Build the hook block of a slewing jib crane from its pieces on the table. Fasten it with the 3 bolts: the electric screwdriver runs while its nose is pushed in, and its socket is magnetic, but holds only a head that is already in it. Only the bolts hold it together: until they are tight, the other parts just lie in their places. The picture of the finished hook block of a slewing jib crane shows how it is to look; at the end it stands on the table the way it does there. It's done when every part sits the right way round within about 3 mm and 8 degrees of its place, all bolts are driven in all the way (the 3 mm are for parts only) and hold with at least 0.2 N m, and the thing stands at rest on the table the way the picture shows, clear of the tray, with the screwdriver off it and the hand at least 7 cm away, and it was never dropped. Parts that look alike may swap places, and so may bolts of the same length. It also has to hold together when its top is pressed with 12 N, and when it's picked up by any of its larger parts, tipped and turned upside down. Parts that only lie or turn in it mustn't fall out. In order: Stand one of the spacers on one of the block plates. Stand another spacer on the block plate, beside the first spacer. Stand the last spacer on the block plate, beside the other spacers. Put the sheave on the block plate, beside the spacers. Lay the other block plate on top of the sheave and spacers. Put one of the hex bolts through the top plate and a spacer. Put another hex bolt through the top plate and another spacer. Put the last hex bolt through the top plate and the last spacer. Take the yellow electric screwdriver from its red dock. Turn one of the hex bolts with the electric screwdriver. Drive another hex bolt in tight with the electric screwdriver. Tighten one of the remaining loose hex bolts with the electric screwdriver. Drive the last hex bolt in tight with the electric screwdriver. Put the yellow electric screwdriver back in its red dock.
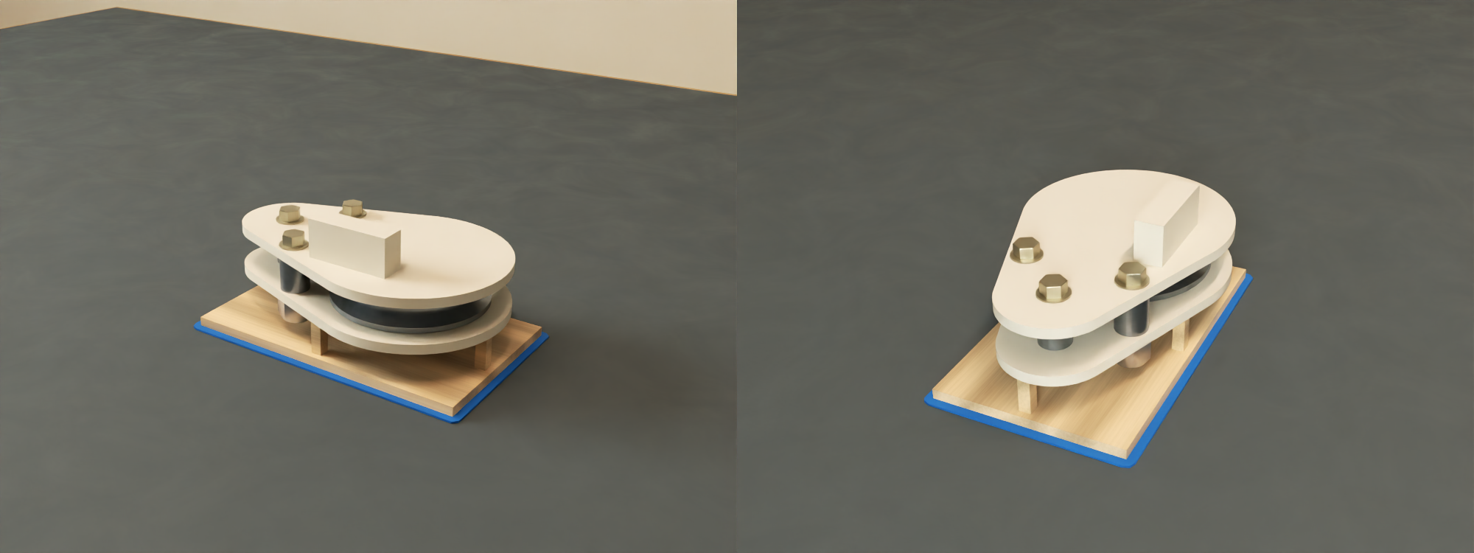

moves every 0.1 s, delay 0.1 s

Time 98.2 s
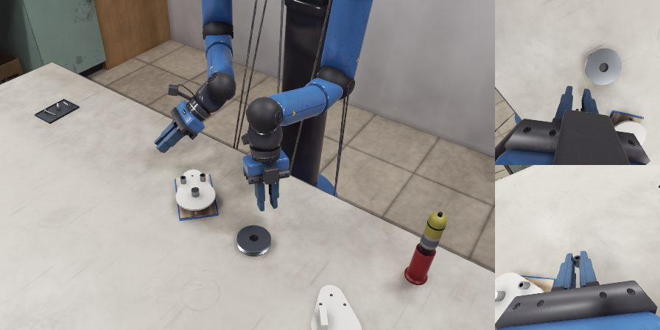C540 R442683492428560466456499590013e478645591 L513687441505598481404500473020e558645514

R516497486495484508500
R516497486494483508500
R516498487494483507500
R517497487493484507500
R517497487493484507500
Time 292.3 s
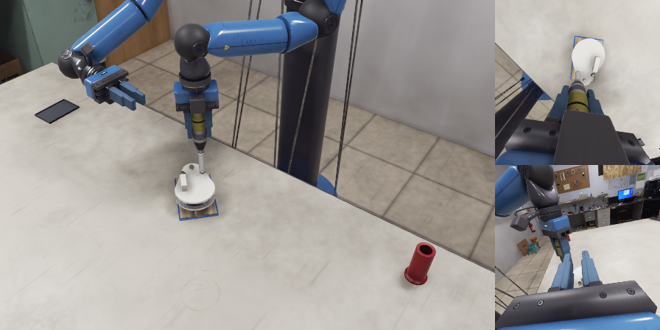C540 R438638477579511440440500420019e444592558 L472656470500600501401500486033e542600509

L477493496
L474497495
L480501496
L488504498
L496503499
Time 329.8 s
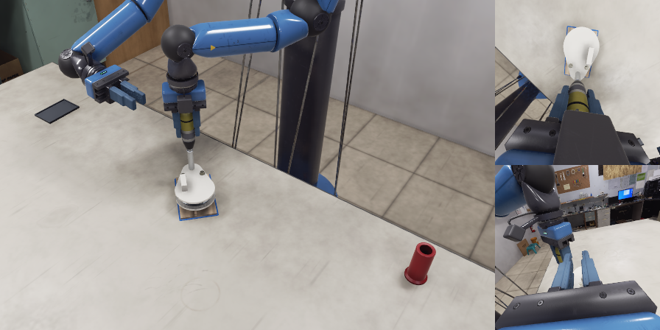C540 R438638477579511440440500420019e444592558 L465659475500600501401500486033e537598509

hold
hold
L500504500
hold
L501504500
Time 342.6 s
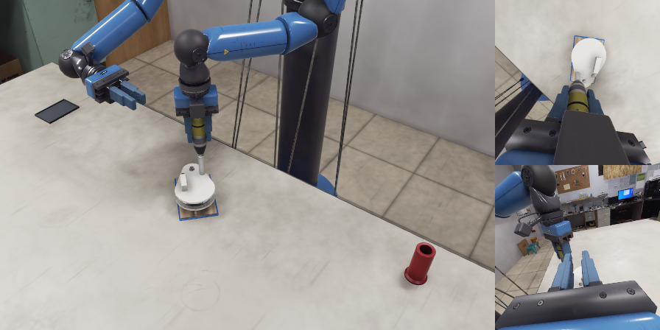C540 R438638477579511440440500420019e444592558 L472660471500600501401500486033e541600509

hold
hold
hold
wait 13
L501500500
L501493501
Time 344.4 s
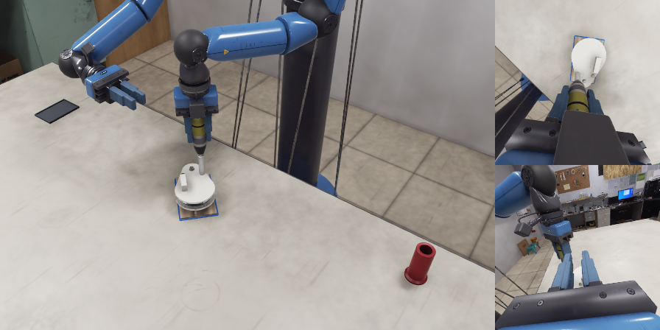C540 R438638477579511440440500420019e444592558 L472659470500600501401500486033e541600509

L498489502
L493486505
L488488508
L485495510
L486500509
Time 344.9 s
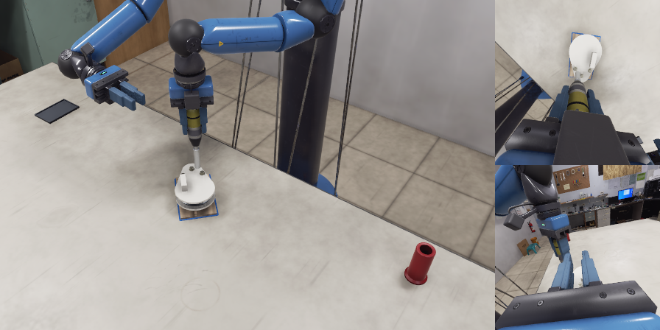C540 R438638477579511440440500420019e444592558 L469655473500600501401500486033e540599509

L490504505
L496505502
hold
hold
hold
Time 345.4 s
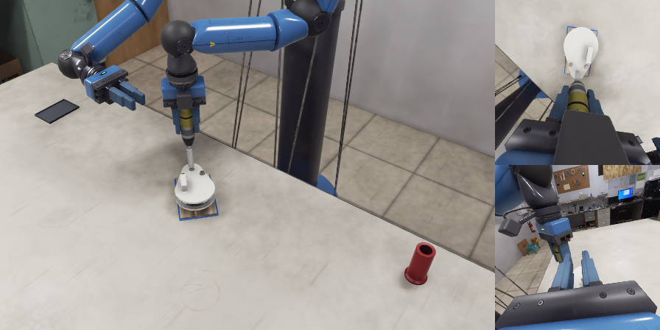C540 R438638477579511440440500420019e444592558 L465656475500600501401500486033e537599509

hold
L500499501
hold
hold
hold
hold
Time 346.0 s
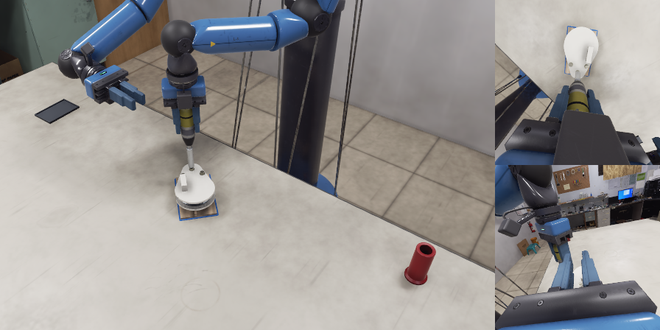C540 R438638477579511440440500420019e444592558 L465656475500600501401500486033e537599509

hold
hold
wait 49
L500500500
L500503499
L500505499
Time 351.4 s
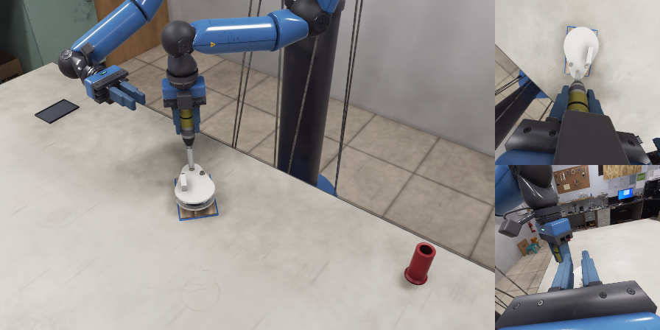C540 R438638477579511440440500420019e444592558 L465657475500600501401500486033e537599509

L501505500
L500506500
hold
L500504500
L500502500
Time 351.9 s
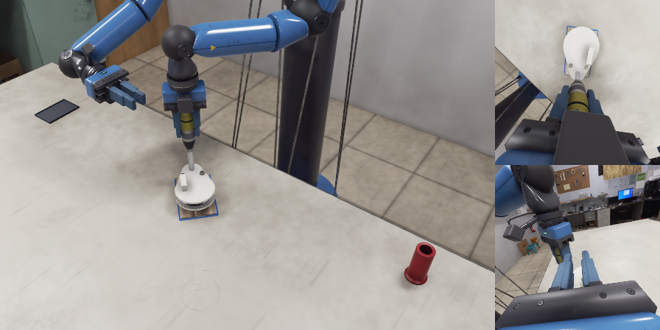C540 R438638477579511440440500420019e444592558 L465659475500600501401500486033e537598509

L501503500
L501504500
L500504500
L500504500
hold
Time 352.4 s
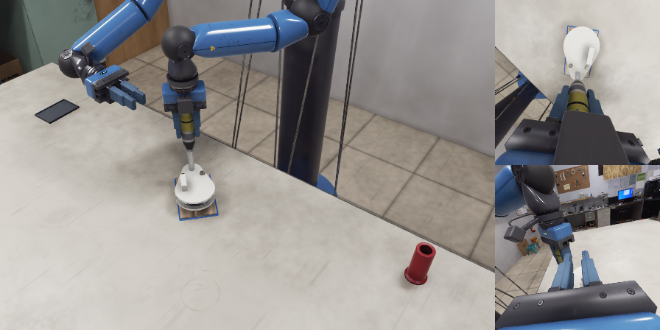C540 R438638477579511440440500420019e444592558 L465659475500600501401500485033e537598509

L501504500
L501505500
hold
hold
hold
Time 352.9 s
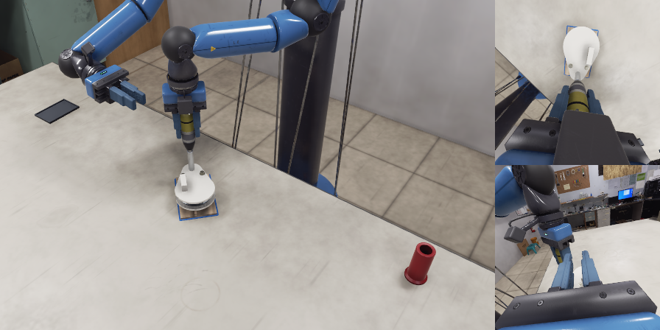C540 R438638477579511440440500420019e444592558 L465660475500600501401500486033e537598509

hold
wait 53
L500497500
L500486500
L506477497
L515467492
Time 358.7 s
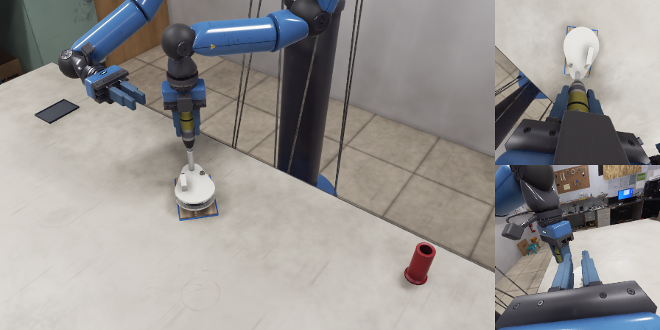C540 R438638477579511440440500420019e444592558 L465657475500600501401500486033e537599509

L528473486
L540486479
L547494475
L548497473
L547498472
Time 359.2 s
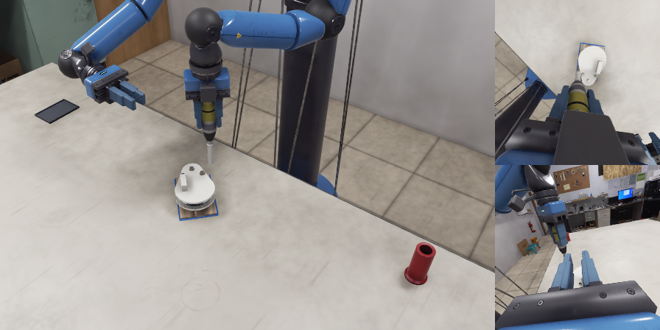C540 R438638477579511440440500420019e444592558 L481647466499600501401500486033e547601510

L547499473
L546499473
L546498473
L546498473
L545497473499500499500
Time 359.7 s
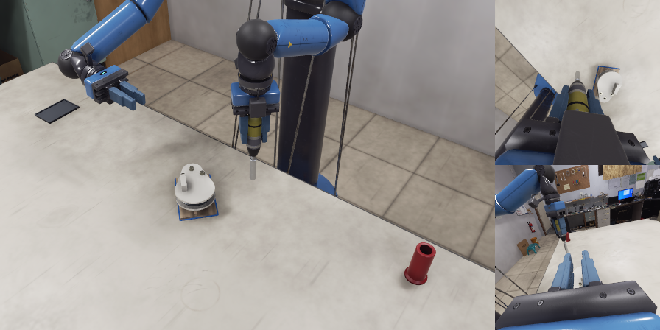C540 R438638477579511440440500420019e444592558 L507646451499600501401500486033e556603512

L546497473
L548497474
L548496474
L548496474
L547496473
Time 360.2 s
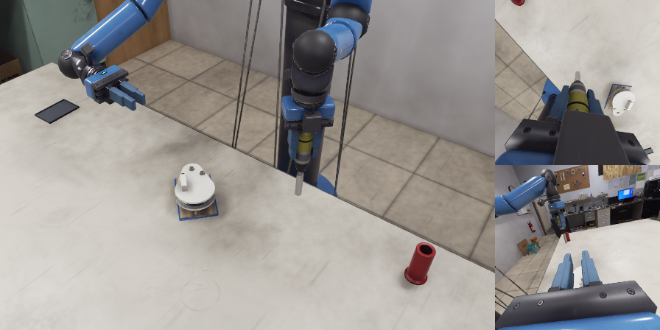C540 R438638477579511440440500420019e444592558 L532645436499600501401500486033e560603510

L547495471
L547495471
L546496473
L545497473
L546496473
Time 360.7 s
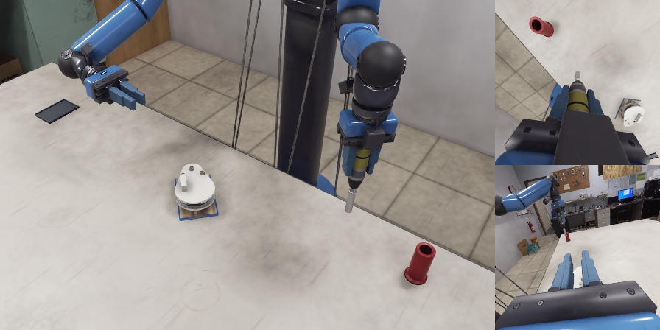C540 R438638477579511440440500420019e444592558 L558643422500600501401500486033e563601499

L547495473
L547495473
L545496474
L541496475
L531500480
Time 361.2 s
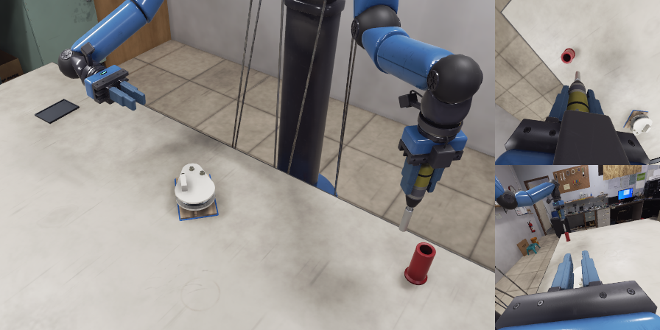C540 R438638477579511440440500420019e444592558 L583642407500600501401500486033e570595485

L518507489
L507508496
L502503499
L500499500
hold
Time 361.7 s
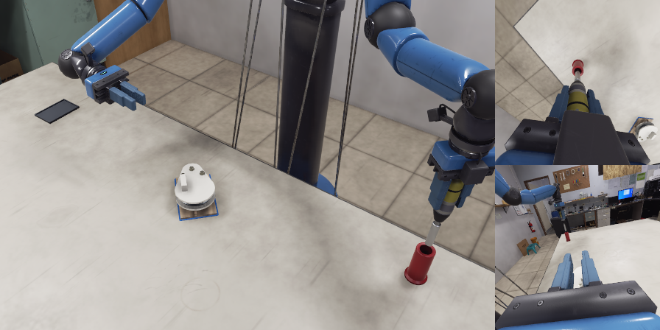C540 R438638477579511440440500420019e444592558 L592645401500600501401500486033e574592479

hold
hold
hold
hold
hold
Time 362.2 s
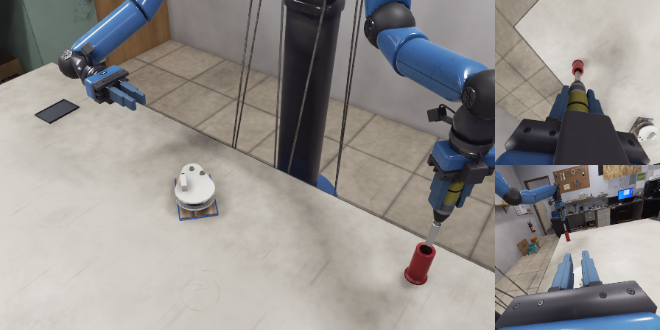C540 R438638477579511440440500420019e444592558 L592645401500600501401500486033e574592479

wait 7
L500500500
L500509501
L501520501
L500528501
L500530501
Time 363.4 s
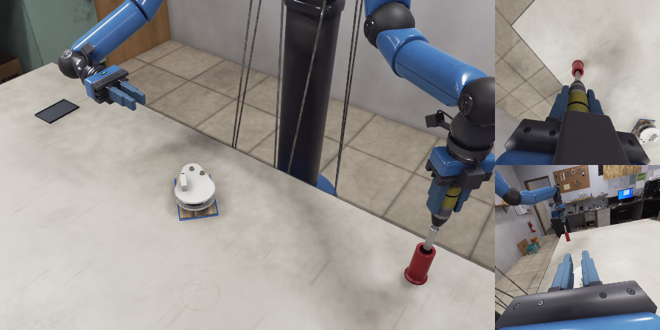C540 R438638477579511440440500420019e444592558 L592649402500600501401500486033e574592479

L500531501
L501530500
L501523500
L500515500
L499509500
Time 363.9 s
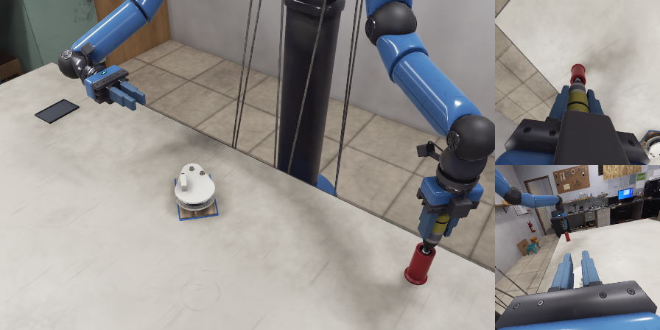C540 R438638477579511440440500420019e444592558 L593666402500600501401500486033e574591478

L499506500
L499503500
L500500500
hold
hold
hold
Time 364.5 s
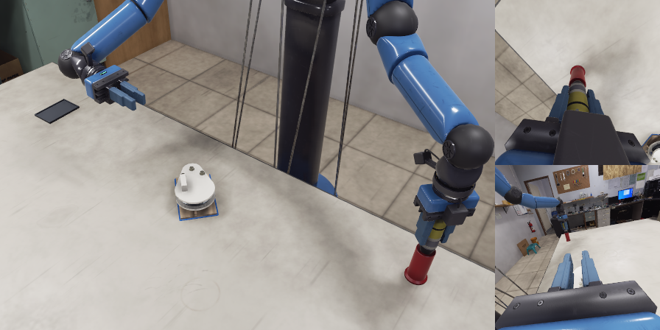C540 R438638477579511440440500420019e444592558 L592670402500600501401500486033e575591477

L500500500500500500533
hold
hold
hold
hold
L500500501
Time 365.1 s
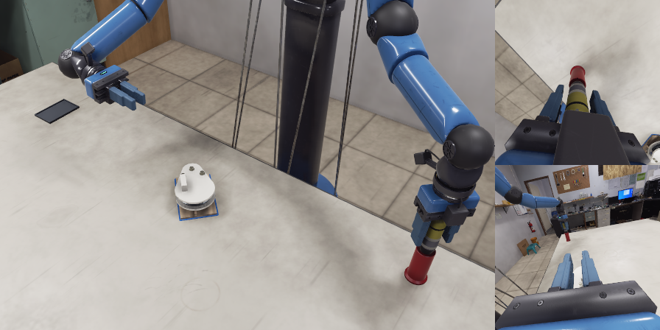C540 R438638477579511440440500420019e444592558 L592670401500600501401500486059e575591476

hold
L500493501
L500484501
L500474501
L500468501
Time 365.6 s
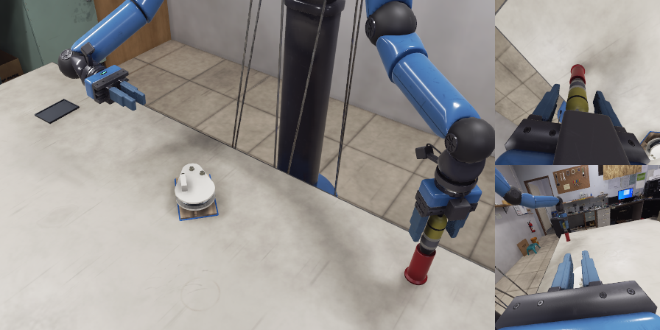C540 R438638477579511440440500420019e444592558 L592665402500600501401500486066e574591478

L500465501500500500500
L501464501
L501469500
L500475499
L499485499
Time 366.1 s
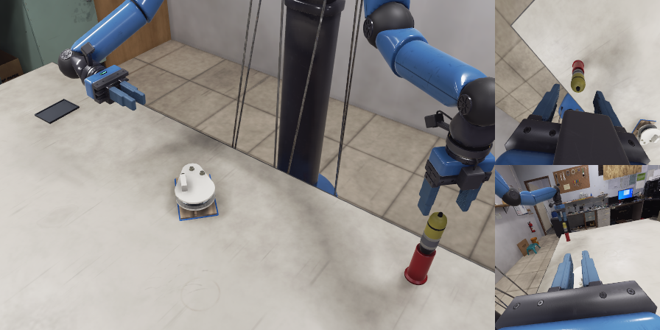C540 R438638477579511440440500420019e444592558 L592647402500600500401500486066e574593480

L499494500
hold
hold
hold
hold
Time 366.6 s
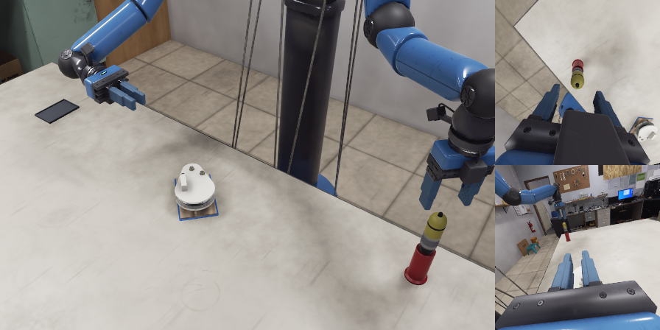C540 R438638477579511440440500420019e444592558 L592645402500600501401500486066e574592479

hold
hold
hold
hold
hold
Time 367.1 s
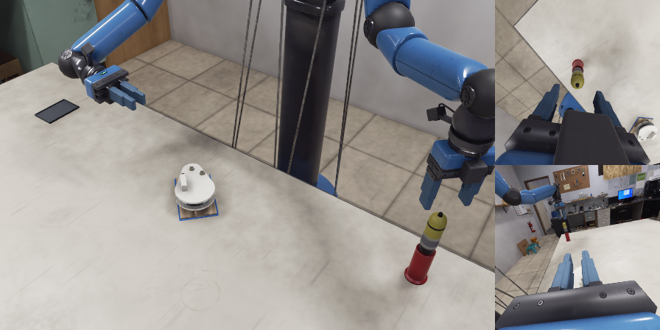C540 R438638477579511440440500420019e444592558 L592645402500600501401500486066e574592479

done
